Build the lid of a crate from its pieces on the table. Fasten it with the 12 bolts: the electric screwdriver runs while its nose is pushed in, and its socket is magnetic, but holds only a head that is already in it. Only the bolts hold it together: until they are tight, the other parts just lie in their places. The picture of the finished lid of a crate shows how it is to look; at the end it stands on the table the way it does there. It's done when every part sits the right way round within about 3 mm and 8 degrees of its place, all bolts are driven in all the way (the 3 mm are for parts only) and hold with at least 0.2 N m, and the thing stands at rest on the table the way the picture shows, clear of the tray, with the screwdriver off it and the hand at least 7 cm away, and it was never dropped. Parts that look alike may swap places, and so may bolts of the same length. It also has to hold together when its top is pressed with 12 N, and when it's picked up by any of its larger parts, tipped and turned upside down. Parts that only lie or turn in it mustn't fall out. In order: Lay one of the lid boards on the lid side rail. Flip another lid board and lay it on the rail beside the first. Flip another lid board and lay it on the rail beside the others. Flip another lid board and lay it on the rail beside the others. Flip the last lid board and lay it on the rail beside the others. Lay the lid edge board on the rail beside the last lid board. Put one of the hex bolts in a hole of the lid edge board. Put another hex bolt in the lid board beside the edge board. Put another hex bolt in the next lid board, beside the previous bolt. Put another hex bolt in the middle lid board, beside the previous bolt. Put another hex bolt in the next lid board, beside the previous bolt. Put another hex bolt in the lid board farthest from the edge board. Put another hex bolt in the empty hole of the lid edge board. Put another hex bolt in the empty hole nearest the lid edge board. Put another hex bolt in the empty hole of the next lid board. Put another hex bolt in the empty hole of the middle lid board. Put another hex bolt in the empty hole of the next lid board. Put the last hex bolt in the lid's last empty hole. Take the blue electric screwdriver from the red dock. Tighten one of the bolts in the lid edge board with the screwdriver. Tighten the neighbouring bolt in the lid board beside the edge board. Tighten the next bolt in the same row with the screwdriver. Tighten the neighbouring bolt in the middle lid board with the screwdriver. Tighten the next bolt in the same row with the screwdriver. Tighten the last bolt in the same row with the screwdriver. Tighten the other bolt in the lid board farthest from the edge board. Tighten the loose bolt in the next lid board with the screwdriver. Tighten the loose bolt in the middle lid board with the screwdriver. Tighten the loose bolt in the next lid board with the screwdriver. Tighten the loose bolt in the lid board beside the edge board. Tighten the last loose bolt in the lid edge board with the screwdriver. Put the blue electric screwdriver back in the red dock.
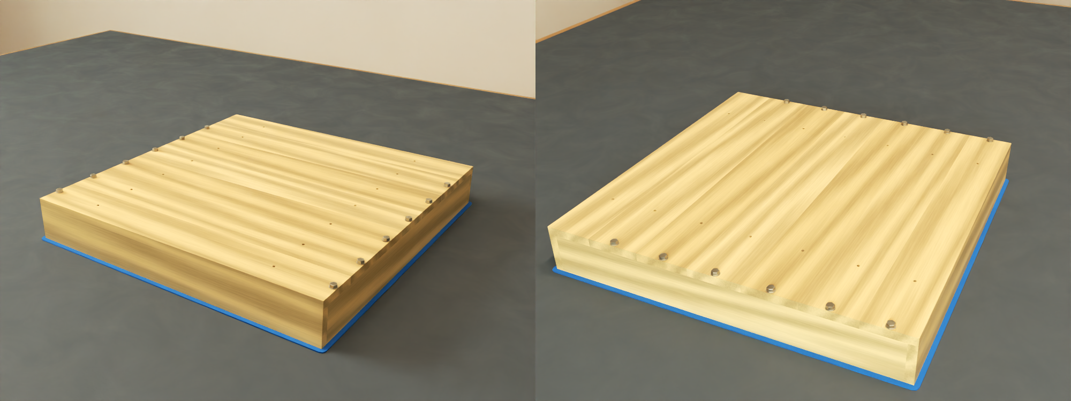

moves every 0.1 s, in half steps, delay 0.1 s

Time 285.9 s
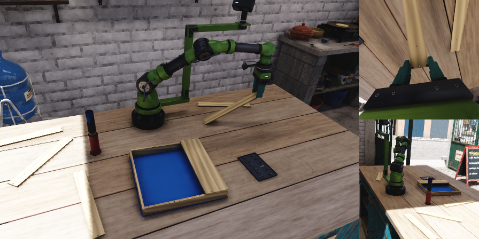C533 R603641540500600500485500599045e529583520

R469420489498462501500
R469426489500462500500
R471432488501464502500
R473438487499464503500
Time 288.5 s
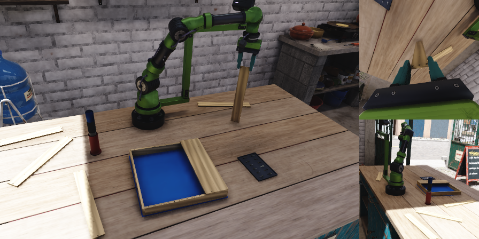C533 R579606530503600509408500538045e502563515

R493512483537500485500
R488516473537500485500
R484520461532500488500
R479526448520500491500
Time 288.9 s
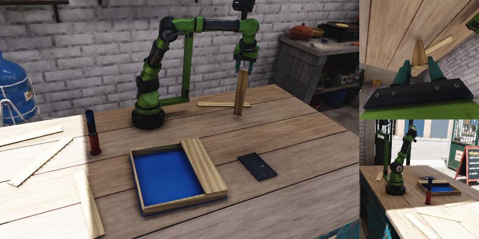C533 R577609525514592535408500538045e492561508

R471532434510500497500
R469536424500500500500
R467538420495500503500
R466544419488500507500
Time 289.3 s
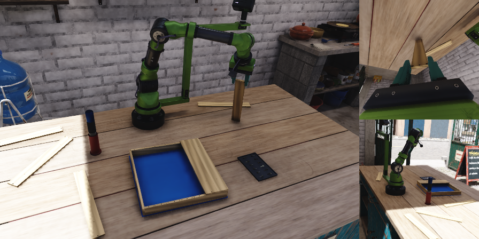C533 R571616510517590541408500538045e486561503

R467552418483500507500
R469558424481500508500
R471562429481500508500
R471568434481500508500
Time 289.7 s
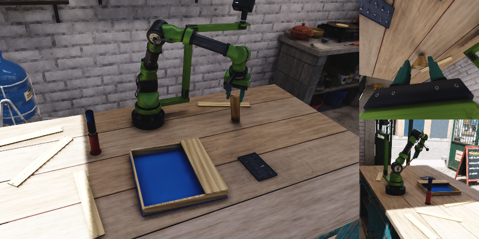C533 R564627493512595530408500538045e484562499

R473574437481500508500
R476576442481500508500
R479578448481500508500e506516474
R482582453481500508500
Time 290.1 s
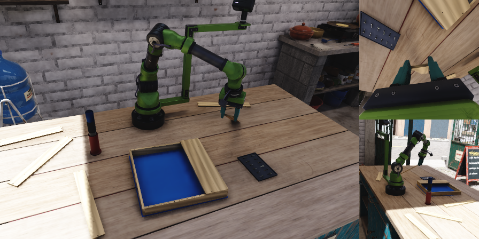C533 R559644480507598518408499538045e484565495

R484584457481500508500
R486584465483500507500
R487582471485500506500
R490576478488500504500
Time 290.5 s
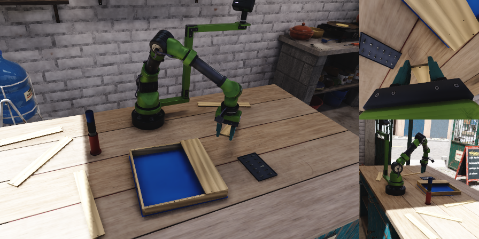C533 R555662471501600505408499538045e487569490

R491568482493500504500
R493556488
R496546493
R500538496497500499500
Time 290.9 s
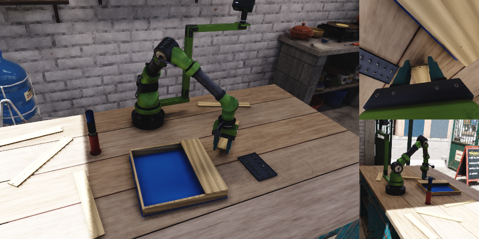C533 R553676468499600501408499538045e492574485

R501530497
R499522498
R499518498
R500514500
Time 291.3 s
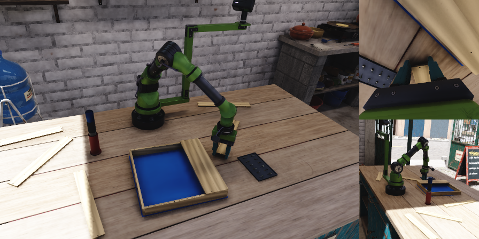C533 R553682467500600500408500538045e494577483

R500508500
R500504500
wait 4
R500504500500500500515
hold
hold
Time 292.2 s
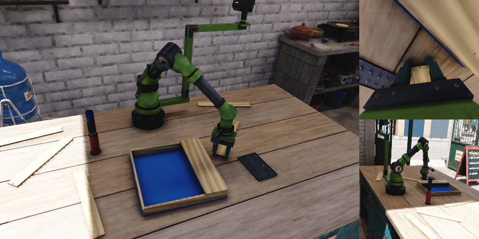C533 R553684467500600500408500538045e495578482

hold
hold
hold
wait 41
R499494503
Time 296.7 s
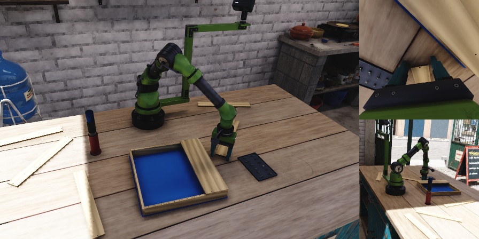C533 R553684467500600500408500538060e495578482

R501488506
R509482520
R516476539
R524478562
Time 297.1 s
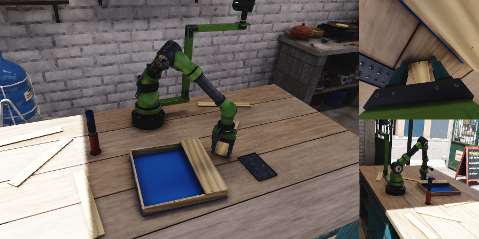C533 R555681470500600500408500538060e494577484

R532482578
R536488589
R539494595
R537496587
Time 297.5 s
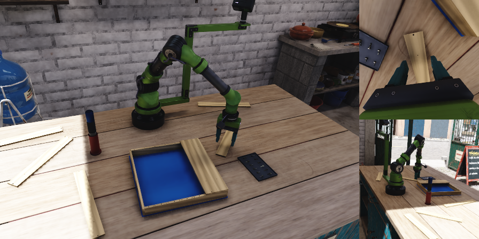C533 R562678488500600500408500538060e499573490

R532496573
R523496551
R512498532
R506498515
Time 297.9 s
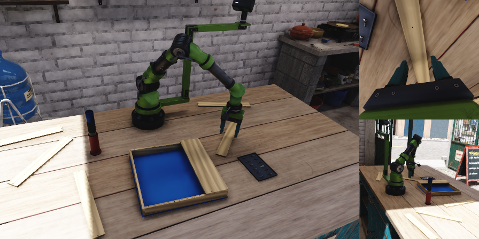C533 R568677502500600499408500538060e505573496

hold
hold
hold
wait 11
R499506503
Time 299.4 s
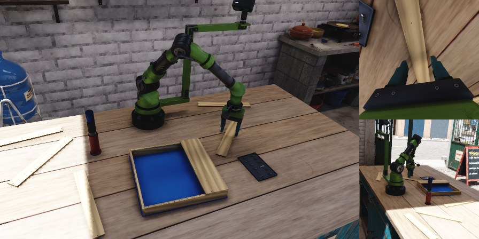C533 R568677503500600500408500538060e506573497

R501514506
R504524507
R506530506
R505526504
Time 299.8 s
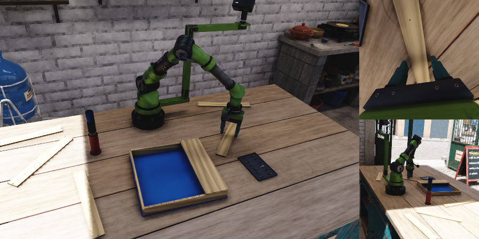C533 R569681504500600500408500538060e508574496

R502516504
R500506500
hold
hold
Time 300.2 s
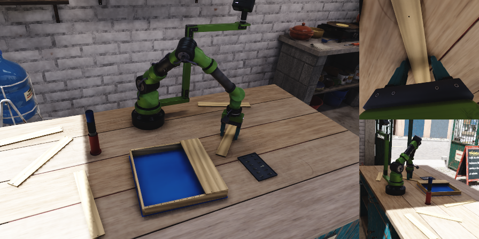C533 R569684504500600500408500538060e510576496

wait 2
R500500500500500500460
R500500500500500500460
R500500500500500500460
hold
R500500500500500500460
R500500500500500500490
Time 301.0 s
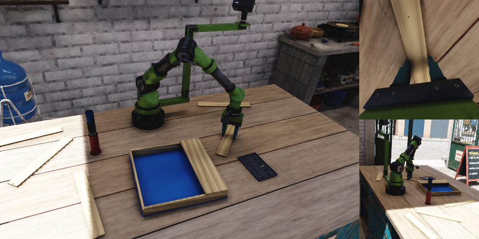C533 R569684504500600500408500538045e510576496

R500500500500500500490
R500500500500500500490
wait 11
R500496500
R500488500
R496472493500498500500
R488456486500496500500
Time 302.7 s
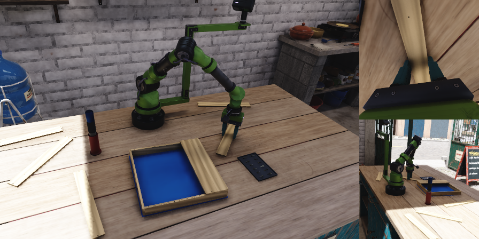C533 R569682504500600500408500538044e509576496

R476446472502492499500
R462440454502486499500
R450448440502482499500
R442460433502478499500e430478487
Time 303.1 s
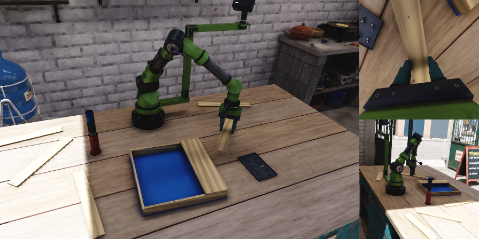C533 R562670496501600501405501531044e499569496

R434474427502476499500
R431484421502476499500
R432494419501476497500
R431500417501474497500
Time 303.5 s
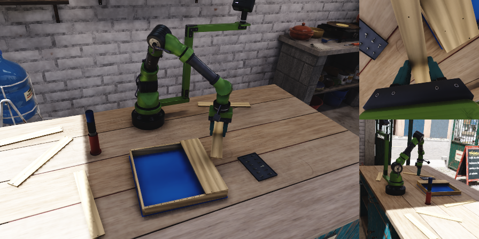C533 R548665480502600502401502513044e485565494

R432502419501474497500
R432500419500474496500
R430500419498476496500
R430502419498476496500
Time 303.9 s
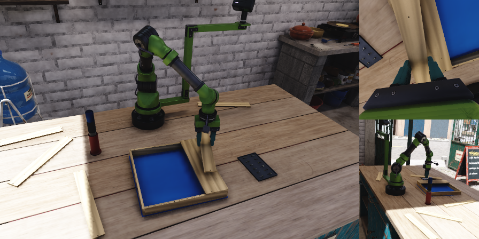C533 R533665462505600504400505494044e473566490

R434506422498476496500
R435510424497476495500
R446516436496480497500
R459520452496486497500
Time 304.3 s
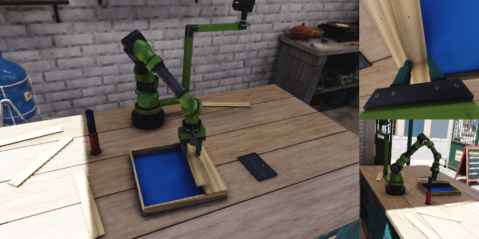C533 R518667446507600503403508476044e463569486

R475518470497492499500
R489514488500496500500
R498508496500498500500
R500504500
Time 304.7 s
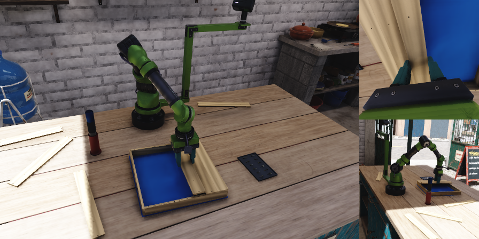C533 R514670440508600503405508471044e459572483

hold
hold
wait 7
R501506502
R501510502499500498500
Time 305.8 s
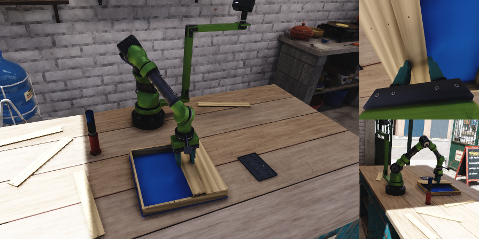C533 R514671440508600503405508471044e459573482

R501514502
R501512502
R501508502
R503504501
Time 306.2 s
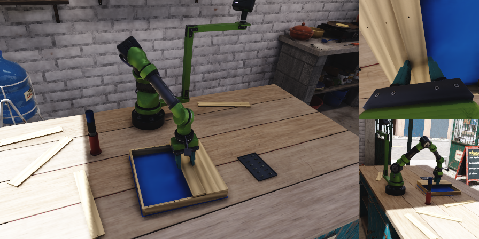C533 R514673441509600502405509471044e459574481

hold
R503500501
R503500501
R503500501
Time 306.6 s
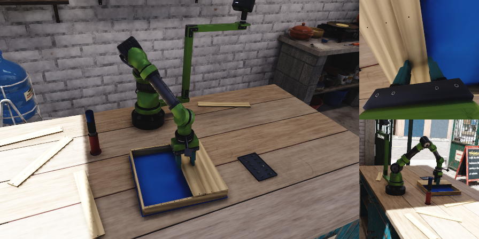C533 R514674441509600502405509471044e459574481

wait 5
R501500502502500499514
hold
hold
hold
R500500500500500500500
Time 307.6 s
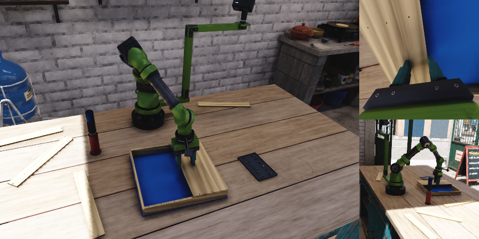C533 R515674441509600503405509471053e459574481

hold
R500498500
R502490499
R504480500
R507470501
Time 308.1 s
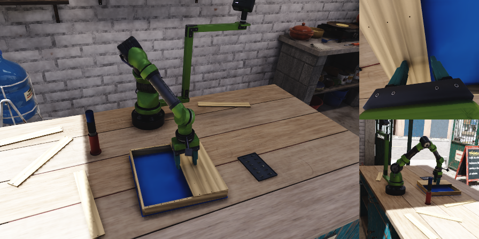C533 R515673441509600503405509471058e460573481

R508468502
R506474503
R505484502
R502494499
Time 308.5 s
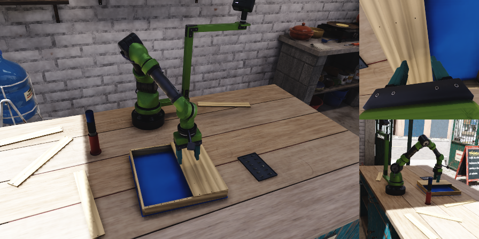C533 R517667442509600502405509471058e460571484

R500498500
hold
hold
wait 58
R500496500
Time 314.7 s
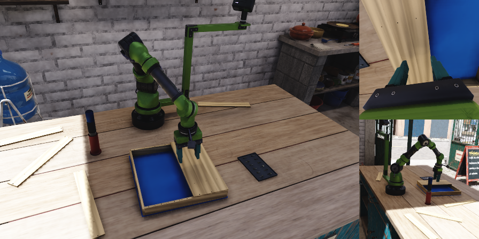C533 R517666442509600503405509471058e460571484

R498488501500502500500
R490470503500508500500
R480450509501516502500
R469432514501524502504
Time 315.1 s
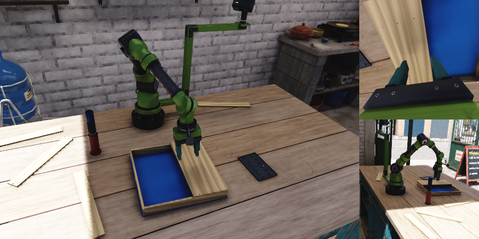C533 R515661442509600502404509475058e460569487

R456420519503534501500
R446412522503540501500
R442412524504544503497
R440416527504546503500e543462606
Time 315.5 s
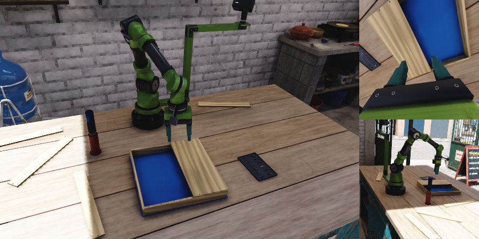C533 R505643446509600501400509502062e458560503

R437420531504550503500
R434428533503554501500
R428442536503556501500e547492579
R427458537504558503500
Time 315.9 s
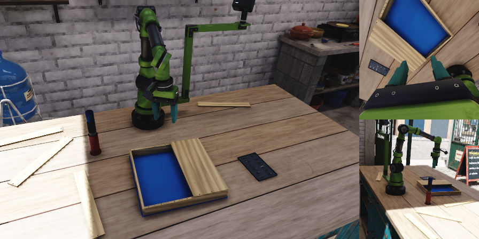C533 R491627453508600499408507539059e469553526

R423470539505562502500
R424484536504562500500
R428496534504562503500e507502535
R428500534504562503500
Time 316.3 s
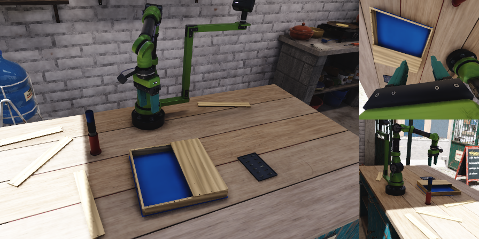C533 R476622461507600498435506576059e475553538

R427500532504560503500e501502522
R425500529503560501500
R426500528503558501500
R426500526504560503500e497500506
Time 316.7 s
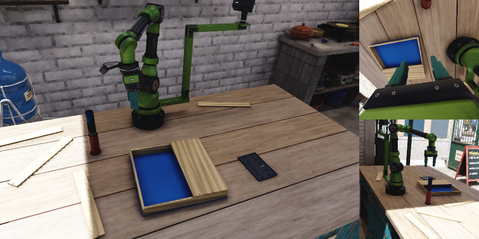C533 R460622468506600498475504597059e476554543

R426500526504560503500
R425502524503560501500e489498497
R423502521503560501500
R424500518503558501500
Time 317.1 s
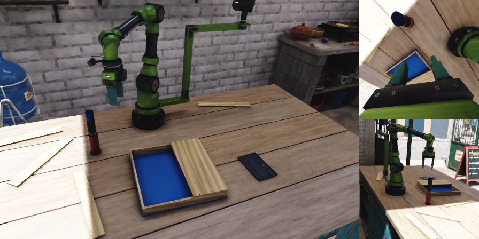C533 R443622473504600498521502598059e475554544

R421500517503560501500e482496483
R423500516503560501500
R424502515503558501500
R423504516503560501500
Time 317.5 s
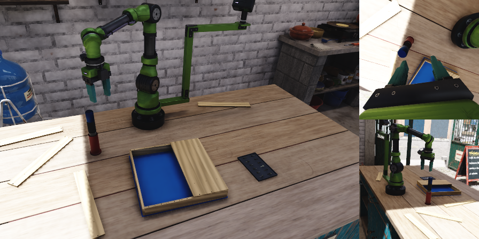C533 R426622477503600498562500579059e472553540

R422510515501560502500
R422522515501558502500
R423538514503556501500
R430556513503554501500
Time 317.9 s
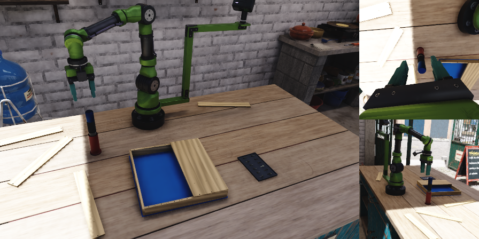C533 R409626480502600499590499544059e466553533

R435570514501552502500e466506453
R442582515501546502500
R449588511501542502500
R450594513501540502500e459520436
